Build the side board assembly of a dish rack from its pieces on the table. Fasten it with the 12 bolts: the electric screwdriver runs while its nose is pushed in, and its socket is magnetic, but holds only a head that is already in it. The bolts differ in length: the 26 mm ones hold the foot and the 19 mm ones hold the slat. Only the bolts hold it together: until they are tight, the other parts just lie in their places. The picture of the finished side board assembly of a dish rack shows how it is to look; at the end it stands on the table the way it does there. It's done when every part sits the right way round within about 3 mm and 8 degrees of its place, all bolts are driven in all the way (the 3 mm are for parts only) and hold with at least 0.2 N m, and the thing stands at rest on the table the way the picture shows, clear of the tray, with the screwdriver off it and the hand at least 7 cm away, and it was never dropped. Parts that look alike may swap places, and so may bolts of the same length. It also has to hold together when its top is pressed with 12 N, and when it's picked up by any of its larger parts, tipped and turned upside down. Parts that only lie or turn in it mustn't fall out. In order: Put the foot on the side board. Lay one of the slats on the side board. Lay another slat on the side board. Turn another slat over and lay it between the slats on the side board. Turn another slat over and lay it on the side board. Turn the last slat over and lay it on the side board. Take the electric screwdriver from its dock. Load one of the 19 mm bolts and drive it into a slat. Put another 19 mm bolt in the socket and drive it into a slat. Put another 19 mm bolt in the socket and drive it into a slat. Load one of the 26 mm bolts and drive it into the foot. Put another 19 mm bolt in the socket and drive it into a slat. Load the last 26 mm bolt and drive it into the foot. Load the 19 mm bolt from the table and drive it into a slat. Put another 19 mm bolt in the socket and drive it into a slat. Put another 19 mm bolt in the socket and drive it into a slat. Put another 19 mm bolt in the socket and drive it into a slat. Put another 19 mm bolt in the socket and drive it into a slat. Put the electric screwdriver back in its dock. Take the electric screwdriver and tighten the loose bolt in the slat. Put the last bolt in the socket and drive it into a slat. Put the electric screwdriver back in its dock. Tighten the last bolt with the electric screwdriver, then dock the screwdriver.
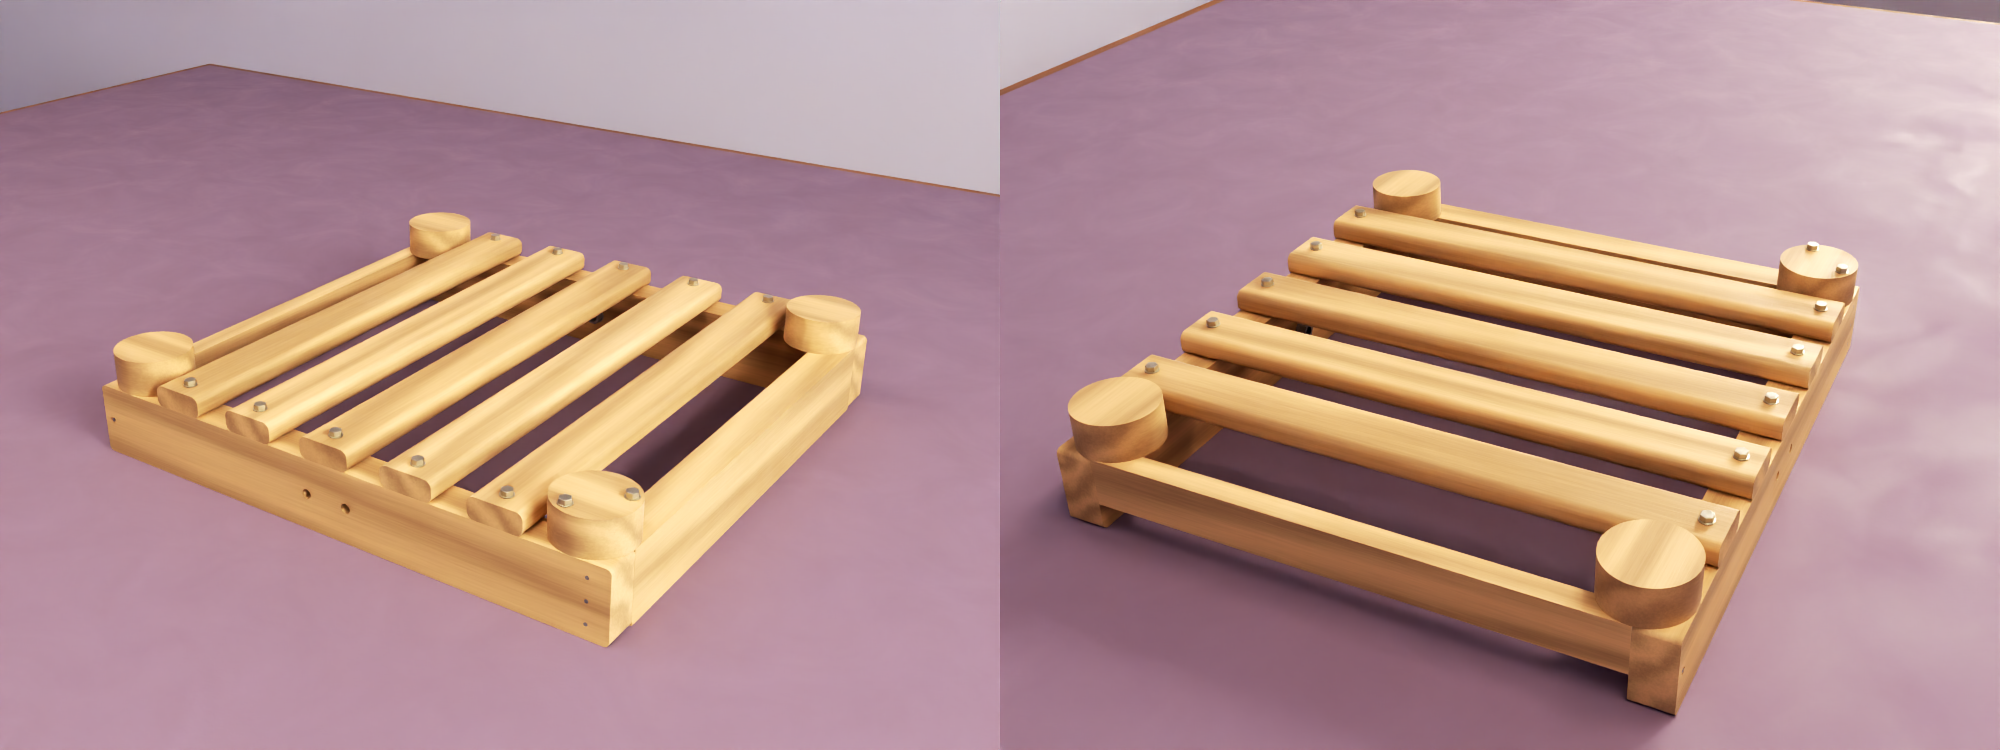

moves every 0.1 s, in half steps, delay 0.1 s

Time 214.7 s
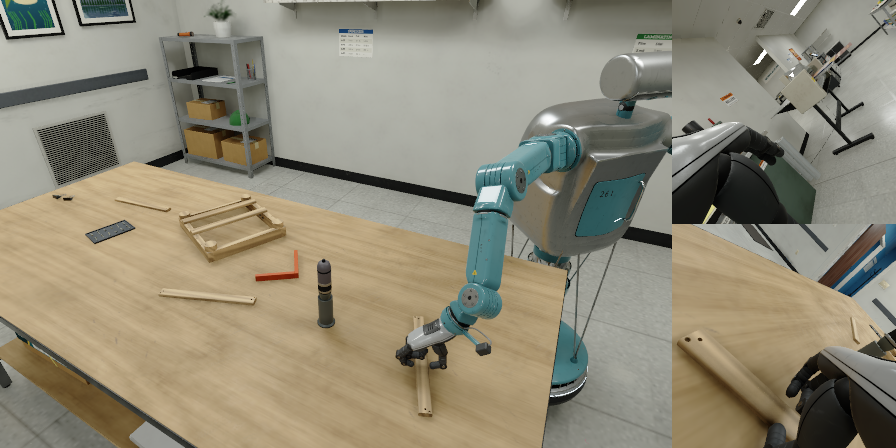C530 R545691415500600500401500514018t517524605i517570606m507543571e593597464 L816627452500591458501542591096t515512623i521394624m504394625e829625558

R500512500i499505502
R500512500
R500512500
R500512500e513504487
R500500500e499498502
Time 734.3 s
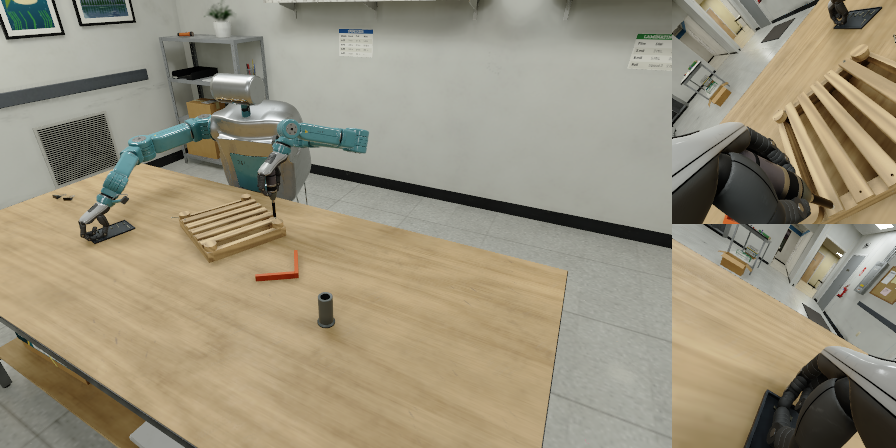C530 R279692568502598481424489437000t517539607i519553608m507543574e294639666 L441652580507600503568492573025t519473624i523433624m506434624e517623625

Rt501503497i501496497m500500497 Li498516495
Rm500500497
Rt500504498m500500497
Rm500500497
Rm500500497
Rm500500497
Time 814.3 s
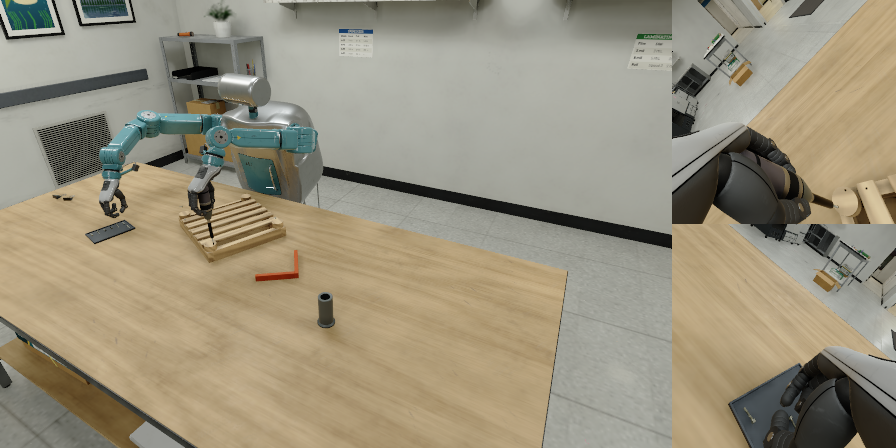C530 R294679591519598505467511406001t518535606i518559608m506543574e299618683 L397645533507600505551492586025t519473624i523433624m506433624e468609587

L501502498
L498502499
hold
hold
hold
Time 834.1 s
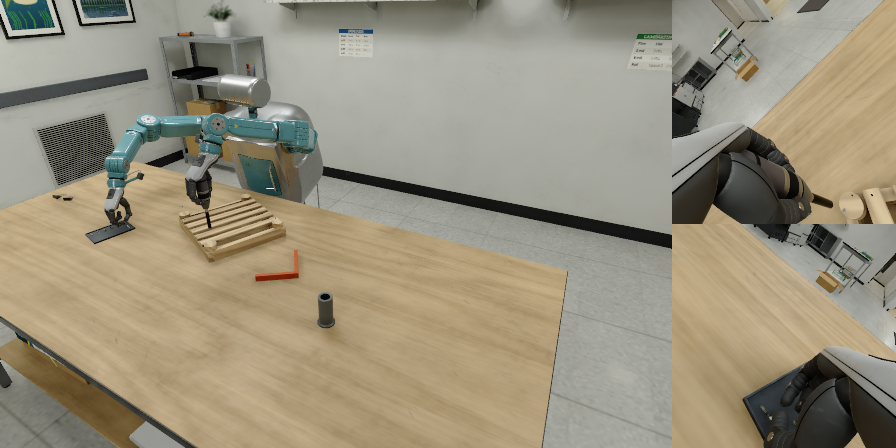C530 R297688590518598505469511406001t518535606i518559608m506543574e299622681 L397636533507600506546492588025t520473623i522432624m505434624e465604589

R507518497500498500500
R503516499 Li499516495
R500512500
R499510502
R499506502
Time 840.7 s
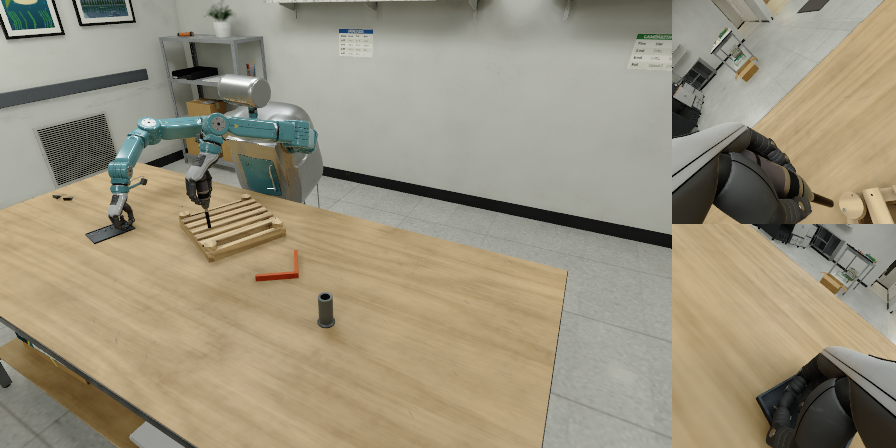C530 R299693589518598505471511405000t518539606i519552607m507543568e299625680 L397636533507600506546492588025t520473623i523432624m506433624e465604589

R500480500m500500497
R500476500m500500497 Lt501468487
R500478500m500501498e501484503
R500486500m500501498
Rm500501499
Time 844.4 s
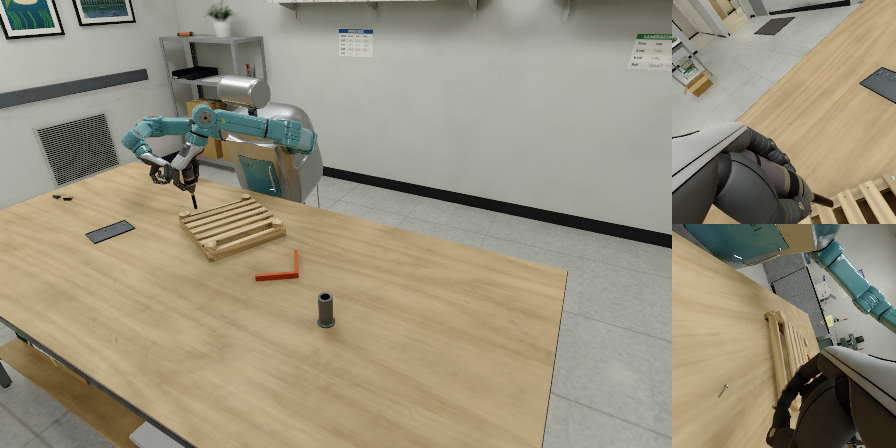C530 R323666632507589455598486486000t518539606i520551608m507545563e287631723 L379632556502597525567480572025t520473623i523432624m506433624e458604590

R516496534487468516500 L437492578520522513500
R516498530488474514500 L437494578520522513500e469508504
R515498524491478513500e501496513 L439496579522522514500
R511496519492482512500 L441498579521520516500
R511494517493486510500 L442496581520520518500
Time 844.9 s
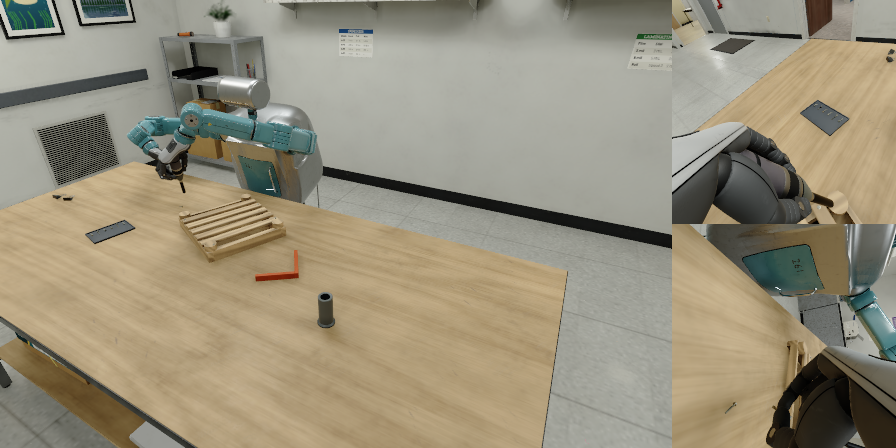C530 R327665639507585447599500512000t518539606i519552608m507545563e287632727 L362630578498590543582477552025t520473623i523432624m506433624e449606590

R507502514496490507500 L437506578520520518500
R505502508498492503500 L434510576520520518500
L438510577520520518500
L442510577517518518500
R500500500500500500500 L448514569515514517500
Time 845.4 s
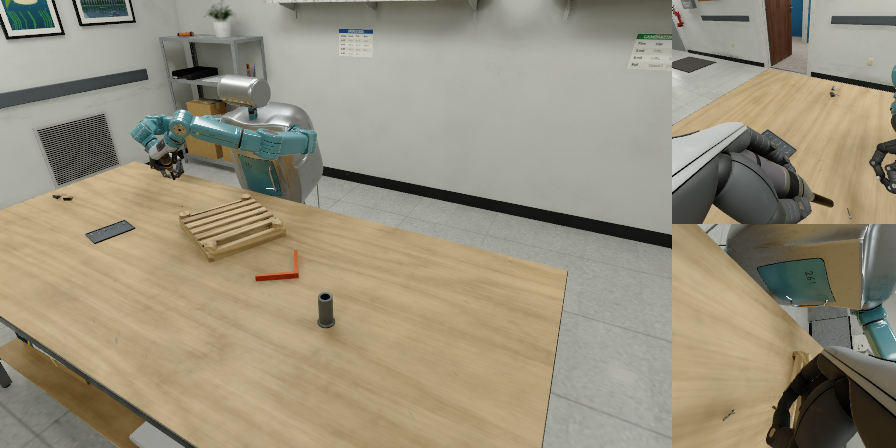C530 R329665642507583445598504520000t518539606i519552608m507545563e287631728 L345632600494580559593484532025t520473623i523432624m506433624e439613591

L455516561515512514500
L463516552511510512500e477524506
L472518544508508510500
L481516533
L489516524502502504500
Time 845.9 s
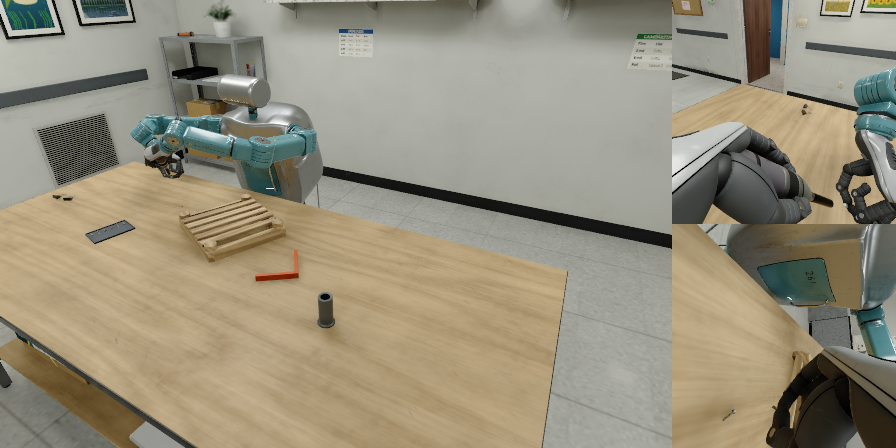C530 R329665642507583445598504520000t518539606i519552608m507545563e288631728 L335636615492573568597491521025t520473623i523432624m506433624e432621593

L495510516
L499506509
hold
hold
hold
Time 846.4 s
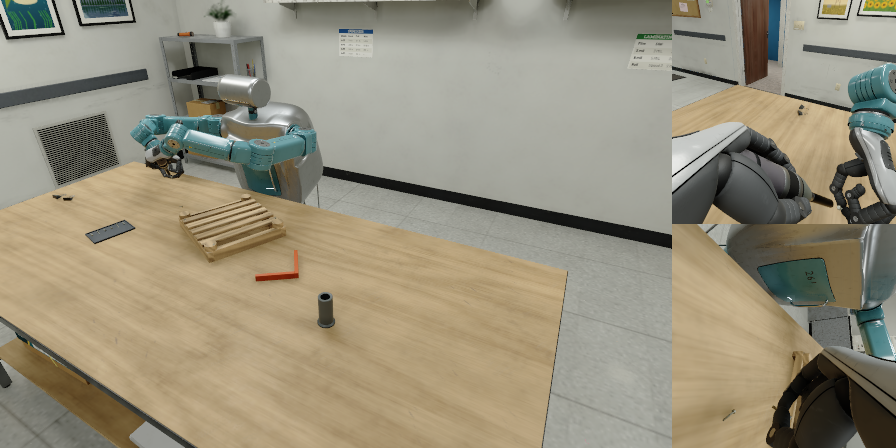C530 R329665642507583445598504520000t518539606i519552608m507545563e288631728 L334639618491573568598492521025t520473623i523432624m506433624e432623593

hold
hold
hold
hold
hold
hold
hold
hold
hold
hold
Rt500503499
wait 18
Lm500515492
hold
hold
hold
hold
hold
hold
hold
hold
hold
L500500500
L499502504
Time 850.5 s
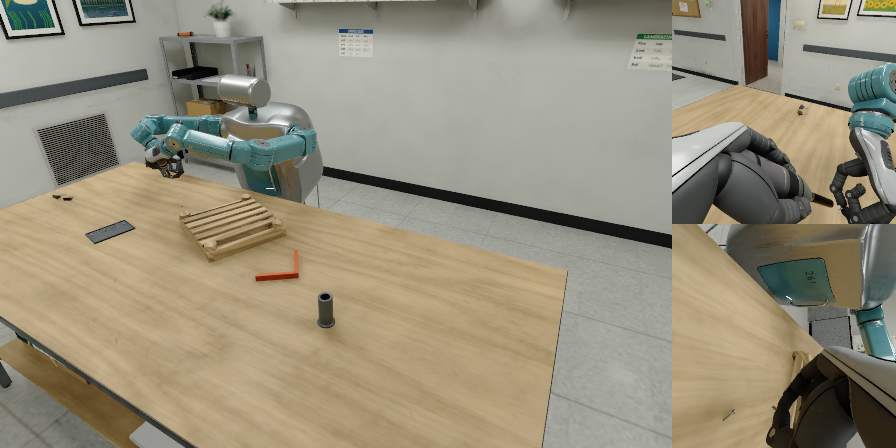C530 R329665642507583445598504520000t518539606i519551608m507545563e288631728 L334639618491573568598492521025t520473623i523432624m506433624e432623593

L501506510
L500510514
L500512514
L498510513
L498508511
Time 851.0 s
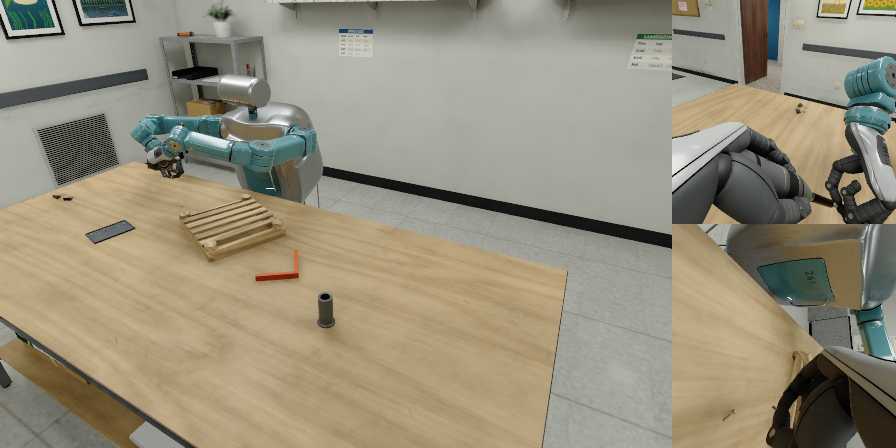C530 R329665642507583445598504520000t518539606i519551608m507545563e288631728 L334641621491573568597492521025t520473623i523432624m506433624e432624592

R500498500 L499506509
L500506507
L499504504
Ri501495497 L498504503
hold
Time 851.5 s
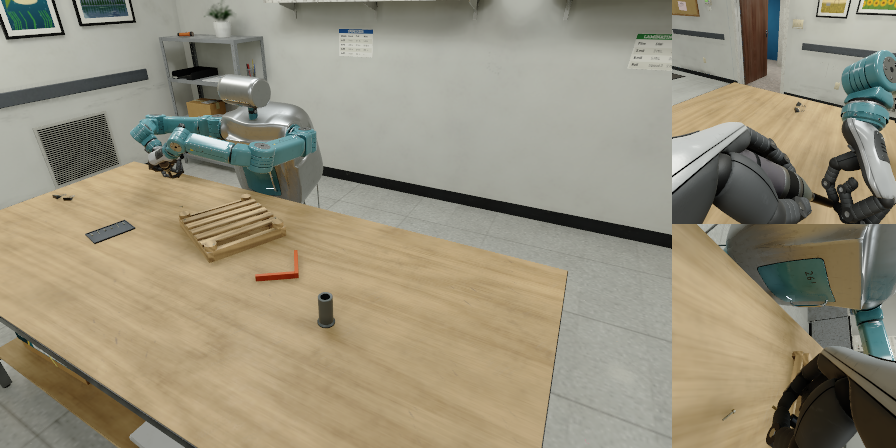C530 R329665642507583445598504520000t518539606i519551608m507545563e288631728 L333643623491573568597493521025t520473623i523432624m506433624e432625592

hold
hold
hold
hold
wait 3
L500500500496510509500
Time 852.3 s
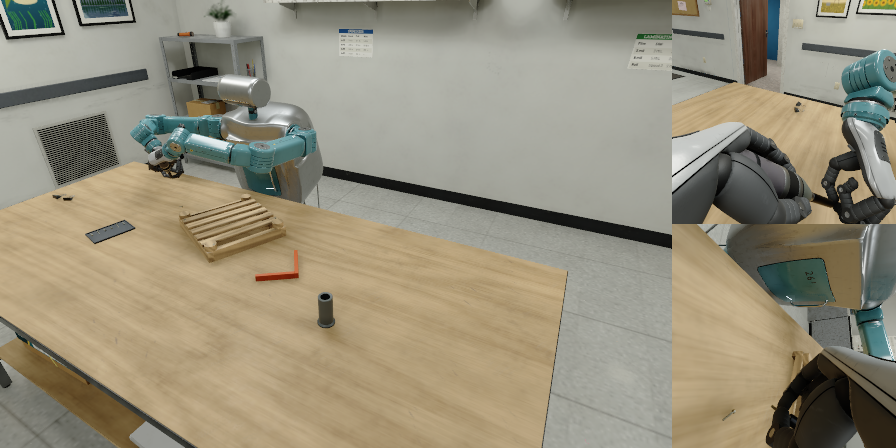C530 R329665642507583445598504520000t518539606i519551608m507545563e288631728 L333644623491573568598492521025t520473623i523432624m506433624e432626592

L499500502491530528500e497528498
L499500502488544540500
L499498502488546544500
L501496503489546546500
L501498506488548547500
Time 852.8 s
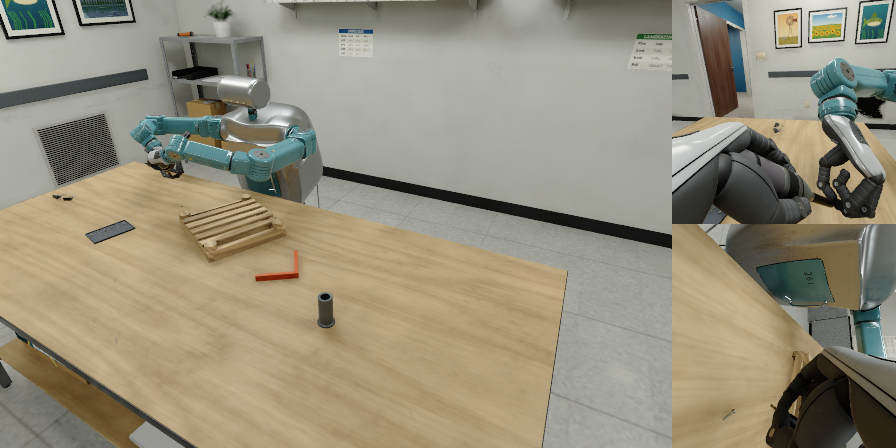C530 R329665642507583445598504520000t518539606i519551608m507545563e287631728 L333644623490575565598518494025t520473623i523432624m506433624e430634593

L501500503490538537500
L502500501493520517500
L503500499500494493500
L501500498507472471500
L501502498510458459500e531466482
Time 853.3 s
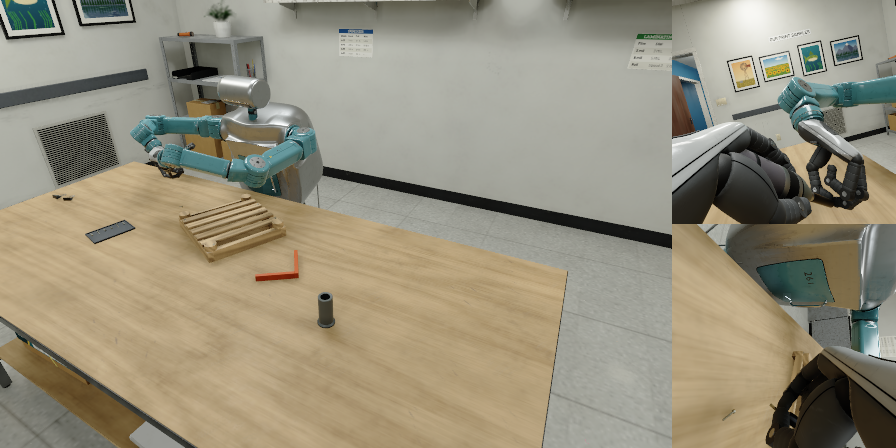C530 R329665642507583445598504520000t518538606i519551608m507545563e287631728 L333644623488577563588538471025t520473623i523432624m506433624e426639596

L499502502512452456500
L499500502512452456500
L499500502513452454500
Rt499504498 L499498502513452454500e506436502
L501498503511452454500
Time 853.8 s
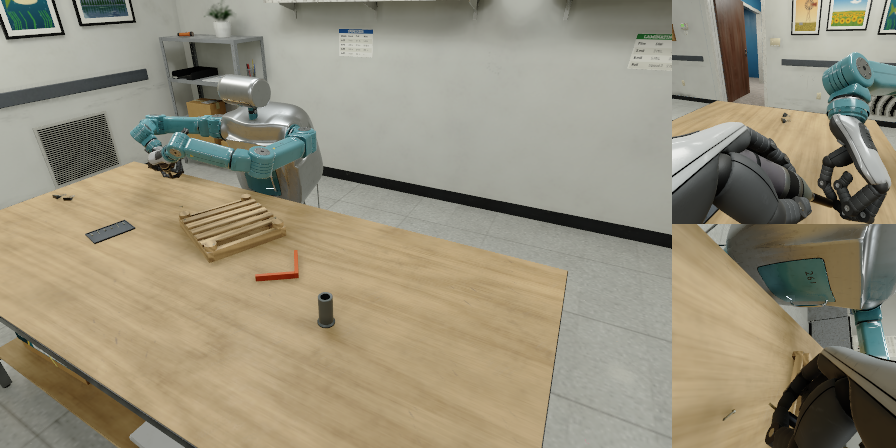C530 R329665642507583445598504520000t518538606i519551608m507545563e288631728 L333644623491573567599500513025t520473623i523432624m506433624e431628592

L503498502511452454500
L504500501513452454500
L504500501513452454500
L502500501511454454500
L500500500509464465500
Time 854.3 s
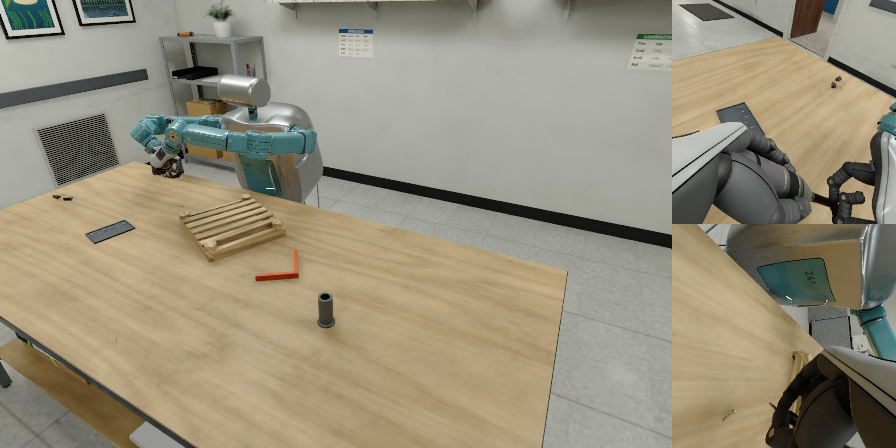C530 R329665642507583445598504520000t518538606i519551608m507545563e288631728 L334644624491569572576458550025t520473623i523432624m506433624e430614596

L497500501505482482500
L497500501498506503500e500498500
Re500500500 L499498502491530528500
L501498503490544541500
R502496501499500502500 L502496504487546546500
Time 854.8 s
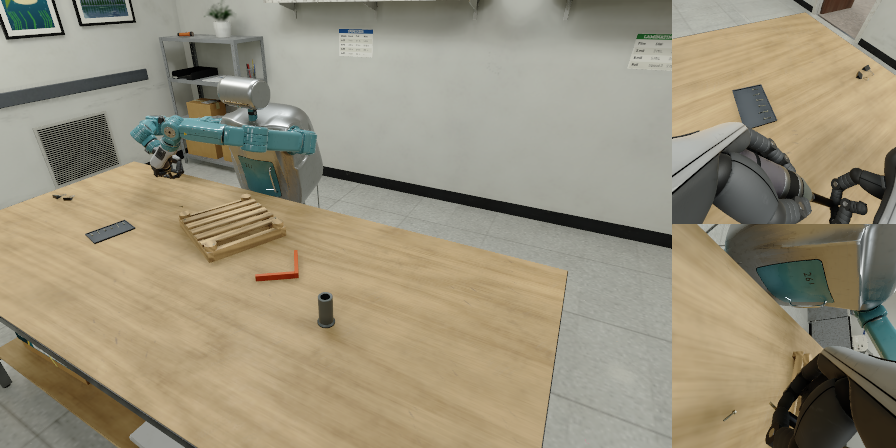C530 R329665642507583445598504520000t518538606i519551608m507545563e287632728 L333645623491568572569452554025t520473623i523432624m506433624e428611598

L499504502487546546500
L497502501489548546500
L501498498491538535500
L503492495495518518500
L501490491
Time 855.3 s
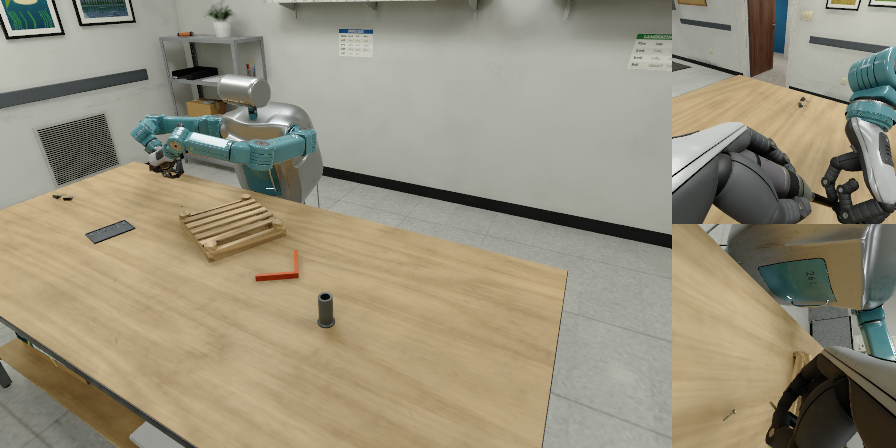C530 R329665642507583445598505520000t518539606i519551608m507545563e288631728 L333644624491573568597490523025t520473623i523432624m506433624e432624592

R500500500 L502488489
L503486488
L503484485
R500502500 L502482482
L500484481
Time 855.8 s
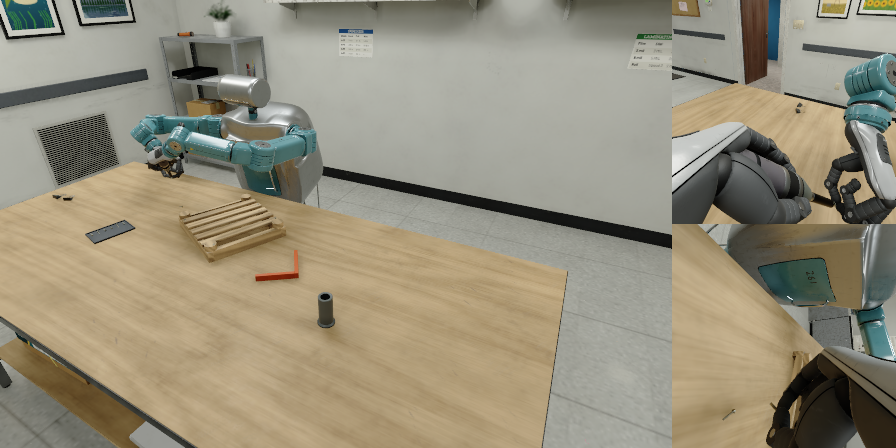C530 R329665642507583445598505520000t518539606i519551608m507545563e288631728 L334641621491573568597492521025t520473623i523432624m506433624e432624592

L501486484
hold
L501496498
hold
hold
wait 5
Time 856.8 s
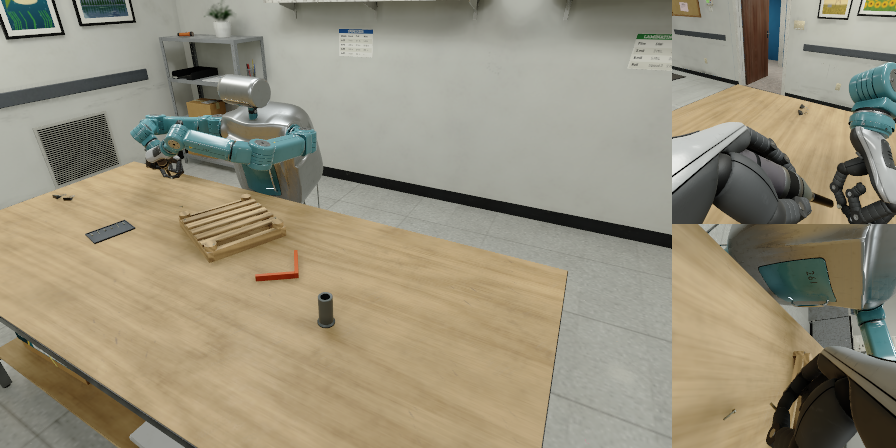C530 R329665642507583445598505520000t518539606i519551608m507545563e288631728 L334639618491573568597492521025t520473623i523432624m506433624e432623593

hold
hold
hold
hold
hold
hold
hold
hold
hold
Lt501469487
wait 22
L500500500
L498506506
L498512513
L499514516
L500512514
L498510513
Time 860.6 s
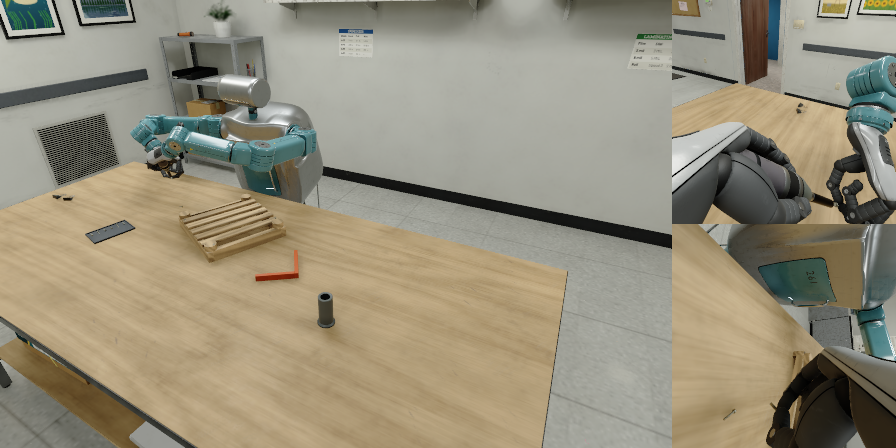C530 R329665642507583445598505520000t518539606i519551608m507545563e288631728 L334642620491573568597492521025t520473623i523432624m506433624e432624592

L496510509
R500498500 L497508508
L498506506
L499502504
hold
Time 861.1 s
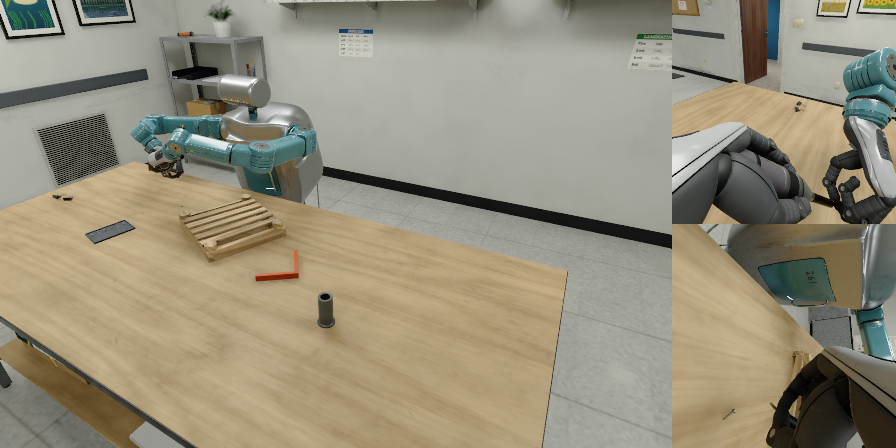C530 R329665642507583445598505520000t518539606i519551608m507545563e288631728 L333644623491573568597492521025t520473623i523432624m506433624e432625592

L499500502
hold
hold
Rt499504498
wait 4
L500498500498508506500
L499498502494526524500
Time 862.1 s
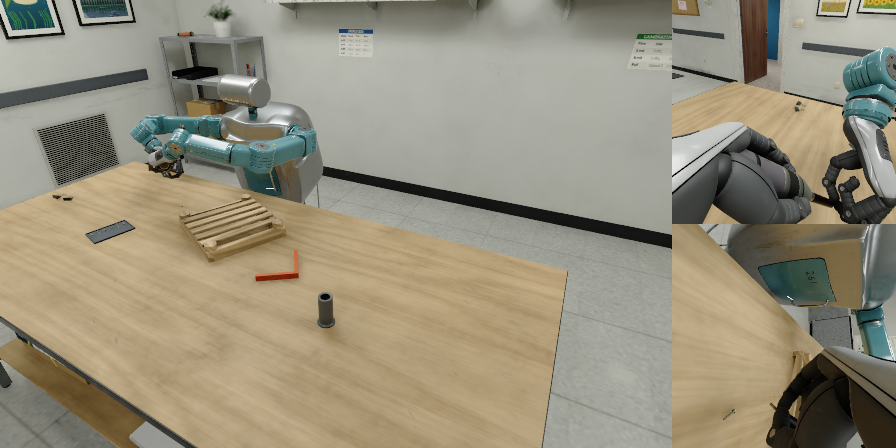C530 R329665642507583445598505520000t518539606i519551608m507545563e288631728 L333644623491573568597492521025t520473623i523432624m506433624e432626592

L499500502489540538500
L499498502488546544500
L498498503487548546500e477540514
L501498503487548546500
L503498502489540538500
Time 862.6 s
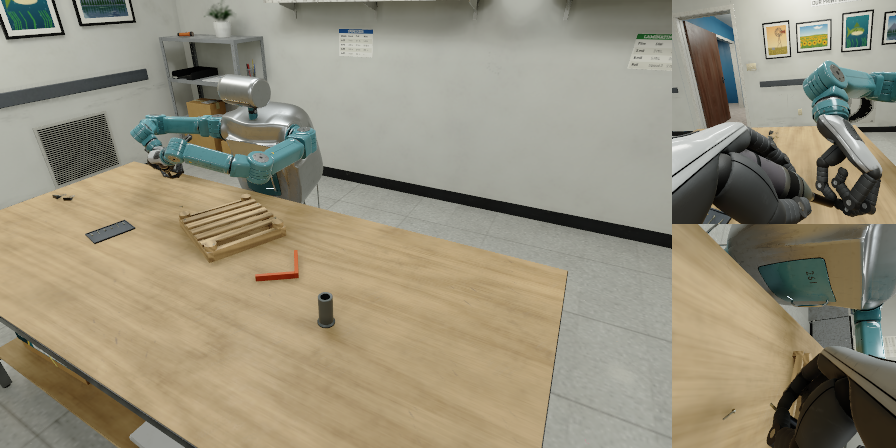C530 R329665642507583445598505520000t517539606i519551608m507545563e288631728 L333644623489576565596525487025t520473623i523432624m506433624e428636594

L503500499494522520500
L503500499500502500500
L501500498506478476500
L501500498510460459500
Rt500504498 L500500500511452454500
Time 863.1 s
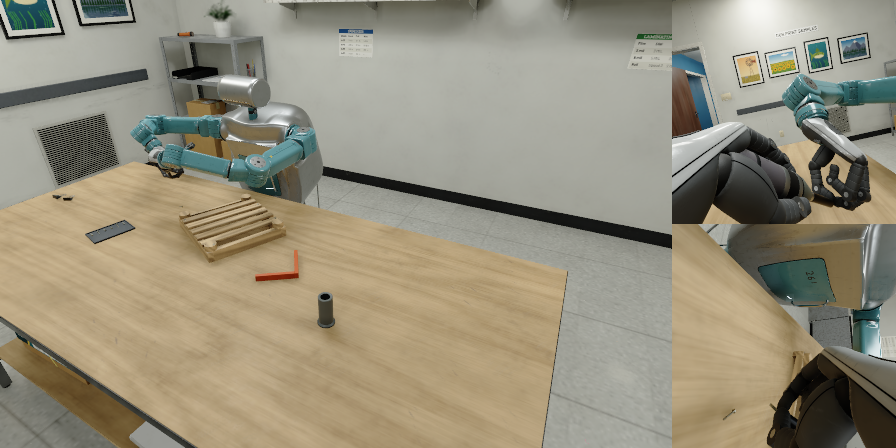C530 R329665642507583445598505520000t517539606i519551608m507545563e288631728 L333644623489576564591534476025t520473623i523432624m506433624e426639595

L497500501512452453500e523446486
L499500502512452453500
L502498501511452454500
L503496502511452454500
L504496501513454454500
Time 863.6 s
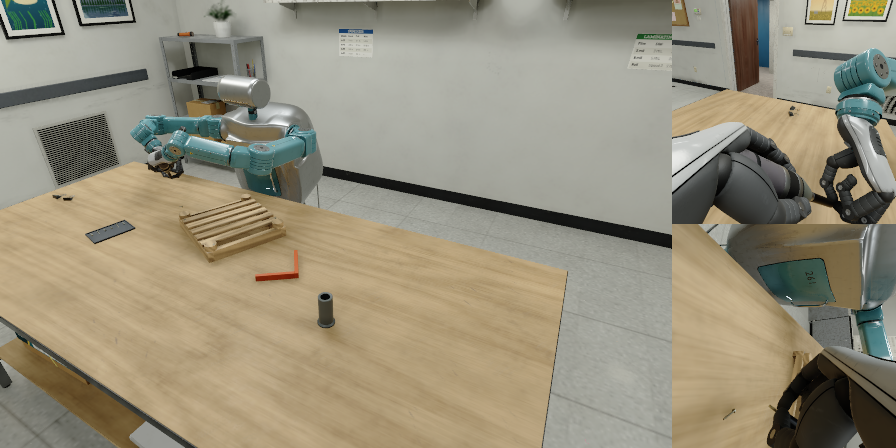C530 R329665642507583445598505520000t517538607i519551608m507545563e287631728 L333645623491573568598493520025t520473623i523432624m506433624e432626592

Rt502505497i501496498 L504498501513454454500t502469487
Rt501505498 L503498499511452454500e484444525
R502502501 L500498500511452454500
R502502501 L498500499511460462500
R500502500 L497502498507478478500
